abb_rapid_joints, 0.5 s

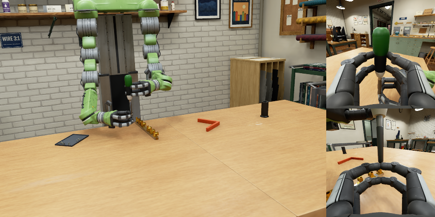R joints 13 3 25 37 124 -78 -5, 617 -95 854, 64 77 0, 77 -64 0, 0, tips 18 -7 130, 18 6 130, -18 6 130, -18 -6 130. L joints -10 -4 39 55 107 -62 16, 611 -96 997, 46 -89 1, -89 -46 -1, 22, tips 18 18 145, 18 -19 145, -18 -20 145, -18 18 145. Torso joints 728. Base. Camera 1921 -415 1242, -91 34 -25, 36 93 -5
T_ROB_R: MoveAbsJ [13.4,3.5,25.0,37.1,123.7,-78.1,-4.8], vmax, fine, tool0;
T_ROB_R: g_MoveTo 0.0;
T_ROB_R: Set_thumb [18.3,-6.6,130.0];
T_ROB_R: Set_index [18.4,6.4,130.0];
T_ROB_R: Set_middle [-18.4,5.8,130.3];
T_ROB_R: Set_ring [-18.4,-5.7,130.3];
T_ROB_L: MoveAbsJ [-9.7,-4.3,39.4,55.2,107.2,-61.5,15.9], vmax, fine, tool0;
T_ROB_L: g_MoveTo 21.7;
T_ROB_L: Set_thumb [18.3,18.3,145.3];
T_ROB_L: Set_index [18.4,-19.4,145.1];
T_ROB_L: Set_middle [-18.4,-19.6,145.3];
T_ROB_L: Set_ring [-18.4,18.3,145.2];
Set_torso [727.5];
Set_base [0.0,0.0,0.0];

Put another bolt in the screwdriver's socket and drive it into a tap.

T_ROB_R: MoveAbsJ [13.5,3.4,25.1,37.2,123.6,-78.1,-4.6], vmax, fine, tool0;
T_ROB_R: Set_thumb [18.3,-2.7,127.6];
T_ROB_R: Set_index [18.4,-0.8,125.0];
T_ROB_R: Set_middle [-18.4,-1.5,126.0];
T_ROB_R: Set_ring [-18.4,1.6,126.1];
T_ROB_L: MoveAbsJ [-9.7,-4.3,39.3,55.2,107.3,-61.5,15.7], vmax, fine, tool0;
T_ROB_L: g_MoveTo 7.0;
T_ROB_L: Set_thumb [18.0,-12.7,128.3];
T_ROB_L: Set_index [17.4,24.6,118.1];
T_ROB_L: Set_middle [-18.4,24.5,117.3];
T_ROB_L: Set_ring [-18.4,-25.6,116.2];
Set_base [-0.1,-0.1,0.0];
